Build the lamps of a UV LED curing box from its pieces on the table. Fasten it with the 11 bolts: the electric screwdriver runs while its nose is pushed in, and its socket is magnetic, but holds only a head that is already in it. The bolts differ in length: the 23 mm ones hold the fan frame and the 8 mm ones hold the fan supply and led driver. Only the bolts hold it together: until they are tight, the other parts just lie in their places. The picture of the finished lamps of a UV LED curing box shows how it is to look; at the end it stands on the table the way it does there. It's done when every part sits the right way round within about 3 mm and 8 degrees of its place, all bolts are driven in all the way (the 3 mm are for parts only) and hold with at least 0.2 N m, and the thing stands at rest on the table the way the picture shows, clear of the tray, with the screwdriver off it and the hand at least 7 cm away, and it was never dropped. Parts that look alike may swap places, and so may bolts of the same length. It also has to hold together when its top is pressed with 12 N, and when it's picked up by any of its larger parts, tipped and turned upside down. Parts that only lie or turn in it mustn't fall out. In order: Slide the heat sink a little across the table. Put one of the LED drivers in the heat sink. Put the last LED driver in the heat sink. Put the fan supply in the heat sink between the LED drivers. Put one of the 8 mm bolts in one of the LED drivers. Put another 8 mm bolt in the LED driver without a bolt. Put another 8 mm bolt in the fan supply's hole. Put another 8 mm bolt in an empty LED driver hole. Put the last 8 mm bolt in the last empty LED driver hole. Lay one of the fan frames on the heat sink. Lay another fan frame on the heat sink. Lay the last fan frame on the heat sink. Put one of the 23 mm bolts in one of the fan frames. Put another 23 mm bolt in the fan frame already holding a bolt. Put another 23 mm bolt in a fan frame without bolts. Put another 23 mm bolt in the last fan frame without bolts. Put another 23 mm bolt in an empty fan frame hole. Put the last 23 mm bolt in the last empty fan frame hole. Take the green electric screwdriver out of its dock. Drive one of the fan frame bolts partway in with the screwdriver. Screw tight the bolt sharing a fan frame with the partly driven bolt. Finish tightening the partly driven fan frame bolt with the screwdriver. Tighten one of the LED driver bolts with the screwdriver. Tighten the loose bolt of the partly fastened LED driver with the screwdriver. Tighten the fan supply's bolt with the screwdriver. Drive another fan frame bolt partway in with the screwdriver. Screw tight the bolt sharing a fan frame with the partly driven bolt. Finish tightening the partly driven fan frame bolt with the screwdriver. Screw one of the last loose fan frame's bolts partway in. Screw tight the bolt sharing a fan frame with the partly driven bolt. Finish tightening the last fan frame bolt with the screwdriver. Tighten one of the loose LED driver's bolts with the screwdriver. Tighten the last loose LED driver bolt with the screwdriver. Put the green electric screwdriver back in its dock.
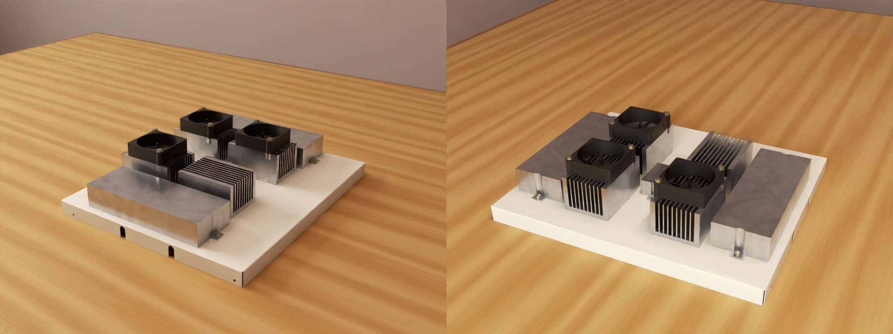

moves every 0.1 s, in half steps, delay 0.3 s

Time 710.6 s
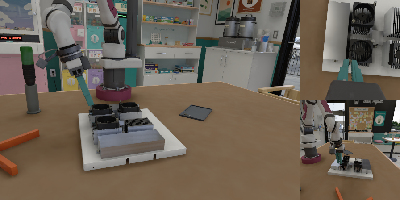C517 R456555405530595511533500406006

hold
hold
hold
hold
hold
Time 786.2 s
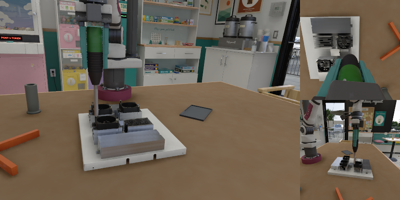C517 R465522383500600500403500476037

hold
hold
hold
hold
hold
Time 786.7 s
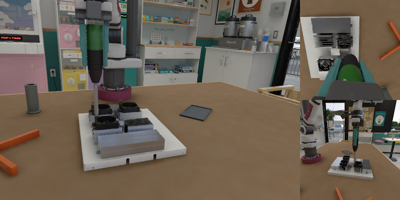C517 R466521383500600500403500476037

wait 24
R500494500
R500490500
R500486500
R498486501
R498488501
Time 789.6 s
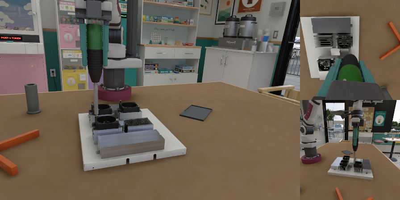C517 R466520383500600500403500476037

R498490501
hold
hold
hold
hold
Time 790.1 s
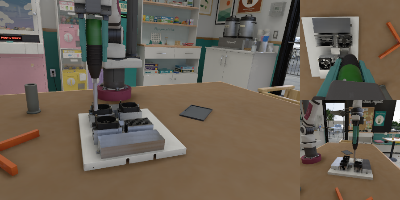C517 R465518383500600500403500476037

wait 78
R502496499
R503488497
R509478493
R523474485
R539480476
R546490472
R547502474
R536512479
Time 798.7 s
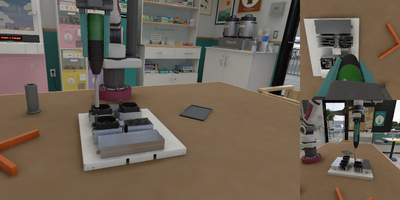C517 R467515382500600501403500476037

R523520487498500499500
R510520493
R506516498
hold
hold
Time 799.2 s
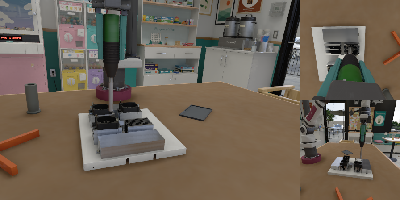C517 R477516376499600500403500476037

R500498500
hold
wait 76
R505498503
R507500504
R511502503
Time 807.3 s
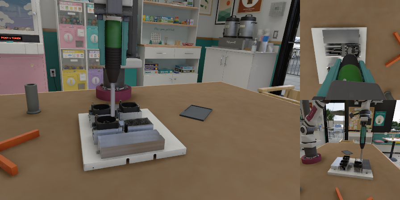C517 R478518376500600500403500476037

R511502501
R508502500
hold
R502502499
R500502500
